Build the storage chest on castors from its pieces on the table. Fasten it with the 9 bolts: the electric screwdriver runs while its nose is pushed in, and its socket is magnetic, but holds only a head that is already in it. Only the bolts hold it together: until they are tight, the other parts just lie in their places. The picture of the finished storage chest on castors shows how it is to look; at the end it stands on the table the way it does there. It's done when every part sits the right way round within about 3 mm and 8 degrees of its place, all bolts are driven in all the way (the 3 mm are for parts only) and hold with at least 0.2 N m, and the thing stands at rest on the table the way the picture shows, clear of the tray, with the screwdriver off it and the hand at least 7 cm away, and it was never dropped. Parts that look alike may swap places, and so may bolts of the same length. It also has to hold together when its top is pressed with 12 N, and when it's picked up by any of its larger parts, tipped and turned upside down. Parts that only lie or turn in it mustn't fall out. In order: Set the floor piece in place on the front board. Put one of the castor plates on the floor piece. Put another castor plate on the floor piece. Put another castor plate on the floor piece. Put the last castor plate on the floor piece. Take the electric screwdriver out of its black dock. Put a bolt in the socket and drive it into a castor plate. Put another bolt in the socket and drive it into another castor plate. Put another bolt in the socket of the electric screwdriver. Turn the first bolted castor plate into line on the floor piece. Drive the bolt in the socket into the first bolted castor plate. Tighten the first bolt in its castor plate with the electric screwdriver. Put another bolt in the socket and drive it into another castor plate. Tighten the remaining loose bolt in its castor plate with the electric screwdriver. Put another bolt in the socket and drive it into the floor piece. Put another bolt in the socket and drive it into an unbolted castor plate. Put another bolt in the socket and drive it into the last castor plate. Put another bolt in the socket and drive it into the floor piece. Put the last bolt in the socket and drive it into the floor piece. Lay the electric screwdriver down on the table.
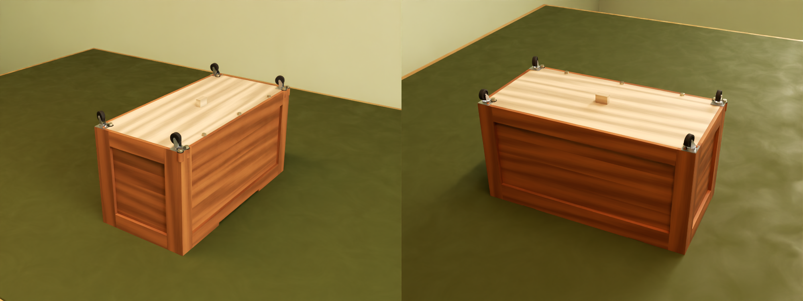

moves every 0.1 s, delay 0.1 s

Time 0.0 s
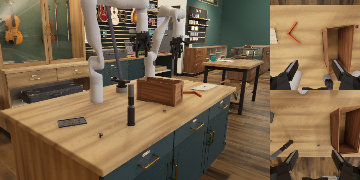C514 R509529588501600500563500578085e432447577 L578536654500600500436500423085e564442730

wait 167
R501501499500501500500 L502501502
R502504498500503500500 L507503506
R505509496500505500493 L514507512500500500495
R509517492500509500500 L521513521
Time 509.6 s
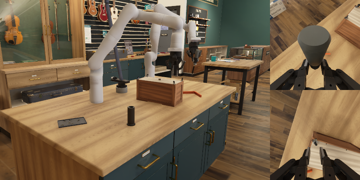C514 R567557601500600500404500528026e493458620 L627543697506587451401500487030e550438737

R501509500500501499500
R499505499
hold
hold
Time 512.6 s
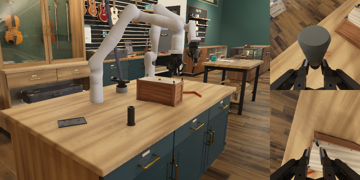C514 R567560601501600500404500529026e493458620 L627543697506587451401500487030e550438737

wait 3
R500500500500498500500
R500500500500495500500
R499500500500491500500
R498501501500487500500
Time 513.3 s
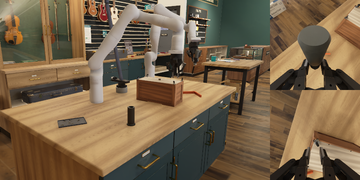C514 R567560601500600500403500522026e493458620 L627543697506587451401500487030e550438737

R497501501500484500500
R497501501500482500500
R497500500500482500500
R497501501500482501500
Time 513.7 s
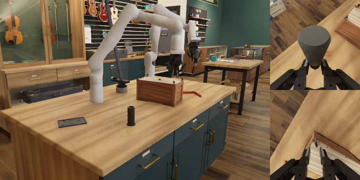C514 R566560601500600500400500498026e492457618 L627543697506587451401500487030e550438737

R497501501501482501500
R498501501501483500500
R498504499500486500500
R498509500500490500500
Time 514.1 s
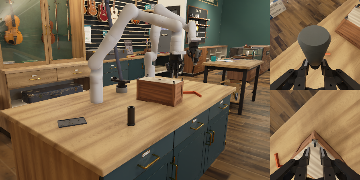C514 R565561602500600501404500474026e491457616 L627543697506587451401500487030e550438737

R499513501500494500500
R499514500
R500511501
R500508500
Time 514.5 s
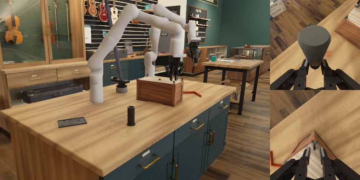C514 R565566602499600501405500468026e492458615 L627543697506587451401500487030e550438737

R500504500
hold
R500500500
R500500500500500500474
hold
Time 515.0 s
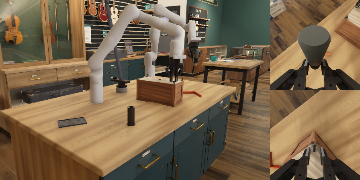C514 R565568602499600501405500469026e493458615 L627543697506587451401500487030e550438737

hold
hold
hold
hold
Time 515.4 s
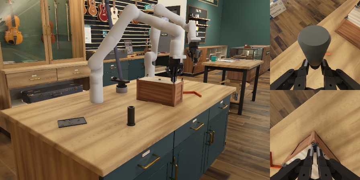C514 R565568602499600501405500469008e493458615 L627543697506587451401500487030e550438737

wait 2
R500500500500501500500
R501500500500503500500
R502500501500506500500
R502500501500511500500
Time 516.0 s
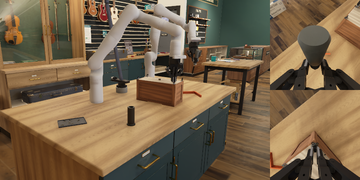C514 R565568602499600501404500473008e493458616 L627543697506587451401500487030e550438737

R502500500500515500500
R502500499500517500500
R501500499500518500500
R501500499500518500500
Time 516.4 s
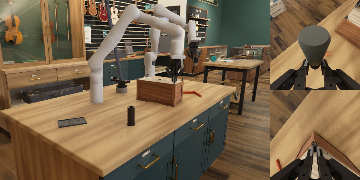C514 R566568601500600501400500496008e494459617 L627543697506587451401500487030e550438737

R502500500500518500500
R503500499500517500500
R502500499500515500500
R501500499500512500500
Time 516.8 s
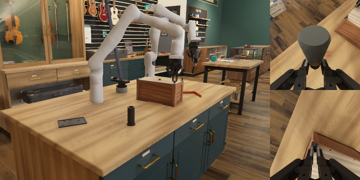C514 R567567601500600501402500521008e495459619 L627543697506587451401500487030e550438737

R501501500499509500500
R501502499500505500500
R500502500500502500500
hold
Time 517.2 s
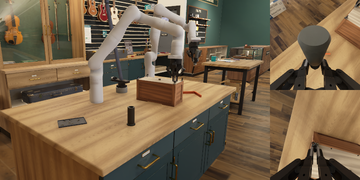C514 R567568601500600501404500530008e495460620 L627543697506587451401500487030e550438737

R499502500500500500514
R499502500500500501512
hold
R501500500500500500500
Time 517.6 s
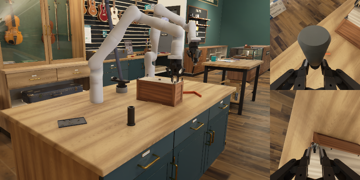C514 R567568601499600501405499530020e496460620 L627543697506587451401500487030e550438737

hold
hold
hold
hold
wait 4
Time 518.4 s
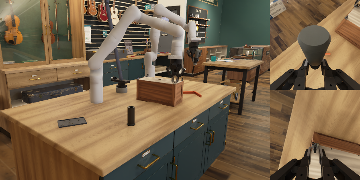C514 R567568601500600501405500530020e496460620 L627543697506587451401500487030e550438737

hold
hold
hold
hold
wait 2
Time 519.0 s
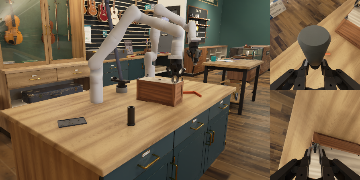C514 R567568601500600501405500530020e496460620 L627543697506587451401500487030e550438737

hold
hold
hold
hold
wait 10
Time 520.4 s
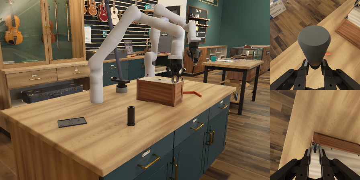C514 R567568601500600501405500530020e496460620 L627543697506587451401500487030e550438737

hold
hold
hold
hold
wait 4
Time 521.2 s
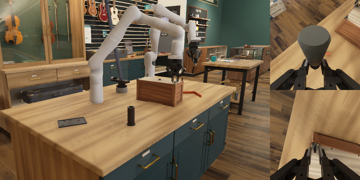C514 R567568601500600501405500530020e496460620 L627543697506587451401500487030e550438737

hold
hold
hold
hold
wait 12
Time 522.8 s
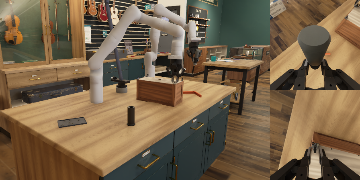C514 R567568601500600501405500530020e496460620 L627543697506587451401500487030e550438737

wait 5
R500498500 L500497500
R499492500 L500492498
R497485498500499500500 L498485493500501500500
R491480495500495500500 L491479485500504501500
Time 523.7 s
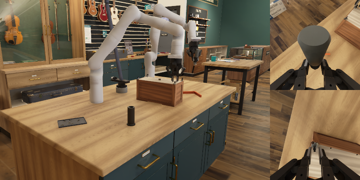C514 R566565601500600501404500529020e494459620 L627540696506587451401500487030e549438738

R483482491500490500500 L484474477499507502500
R476491487500485500500 L481469469498509502500
R471502485500482500503 L479468465498511502500
R468508483500481500500 L476472460497512502500
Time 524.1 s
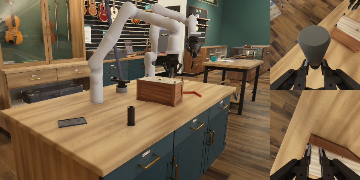C514 R557561596499600500401499510020e486453617 L619528684498586449400497499030e545437740

R469506484500481500500 L476477458497511502500
R468507484500481500500 L475484455497511502500
R467507484500481500496 L474488453496511502500
R466507484500481500500 L474491454496511502500
